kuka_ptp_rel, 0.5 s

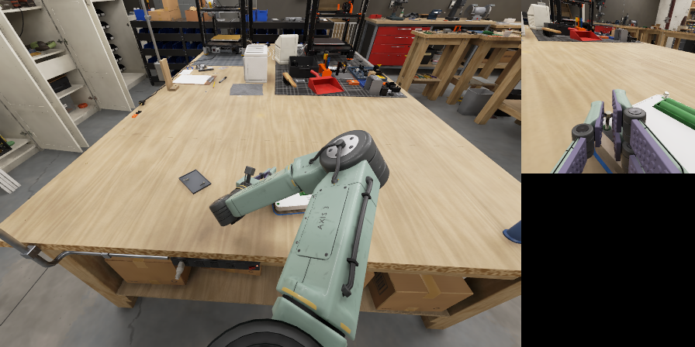R joints 30 106 -127 118 -159 103 129, 818 -5 58, 84 -51 -15, -51 -86 8, 8. Torso joints 589. Base. Camera 240 4 566, 75 3 -66, 5 -100 0

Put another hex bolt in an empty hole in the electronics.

PTP_REL {A1 -0.02, A2 0.00, A3 -0.13, A4 0.00, A5 -0.20, A6 0.15, A7 0.10}
GRIP(23.5)
